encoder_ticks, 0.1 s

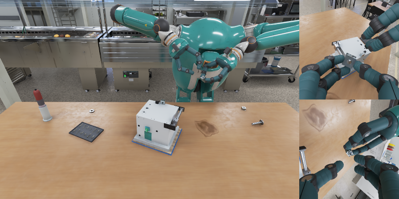R joints -25 115 52 130 115 -31 -23, 424 -169 337, 47 61 -63, 9 68 73, 19, tips 0 -19 145, 12 17 146, -12 17 146. L joints 115 53 -87 123 -126 29 -18, 435 -118 299, 32 -78 -54, -84 -49 22, 9, tips 0 16 145, 12 -16 147, -12 -5 146. Torso joints 450. Base. Camera 1094 -365 607, -84 0 -54, 0 100 0
1765,3361,2643,3531,3356,1692,1792,19,0,-19,145,12,17,146,-12,17,146,3353,2649,1056,3448,611,2381,1838,9,0,16,145,12,-16,147,-12,-5,146,450,0,0,2048

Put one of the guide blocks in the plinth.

1769,3359,2646,3532,3355,1689,1794,26,0,-22,146,12,21,147,-12,21,147,3350,2649,1058,3451,574,2373,1828,0,0,13,144,12,-11,145,-12,-5,146,450,0,0,2048
